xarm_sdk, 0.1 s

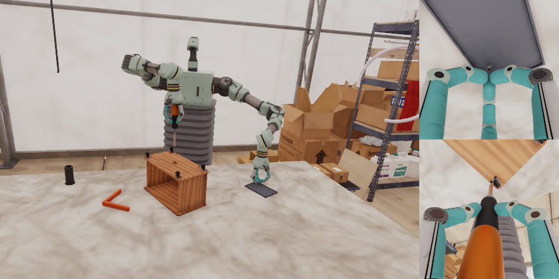R 521 -5 341, 0 6 -100, -54 -84 -5, 22, tips 0 -21 144, 16 8 144, -15 11 144. L 449 452 20, 0 0 -100, 71 -71 0, 5, tips 0 10 132, 9 -5 133, -9 -5 133. Base. Camera 1869 270 705, -95 -7 -31, -9 99 6
right.set_servo_cartesian([521.0, -5.2, 341.4, -177.4, 1.8, -32.5])
right.set_gripper_position(131)
right.move_thumb(0.0, -20.7, 144.4)
right.move_index(15.8, 7.6, 143.9)
right.move_middle(-15.2, 11.0, 143.9)
left.set_servo_cartesian([448.6, 451.7, 20.3, -180.0, -0.2, 44.9])
left.set_gripper_position(30)
left.move_thumb(0.0, 10.3, 132.3)
left.move_index(9.3, -5.2, 132.7)
left.move_middle(-9.2, -5.2, 132.6)
base.move(0.0, 0.0, 0.0)

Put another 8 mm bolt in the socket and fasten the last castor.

right.set_servo_cartesian([520.9, -5.5, 337.6, -177.4, 1.8, -32.5])
right.set_gripper_position(42)
right.move_thumb(0.0, 7.5, 127.0)
right.move_index(-17.3, -10.1, 116.9)
right.move_middle(16.5, -9.6, 116.9)
left.set_servo_cartesian([448.5, 451.8, 20.4, -180.0, -0.3, 44.9])
left.move_index(10.2, -5.3, 132.2)
left.move_middle(-9.0, -5.2, 132.6)
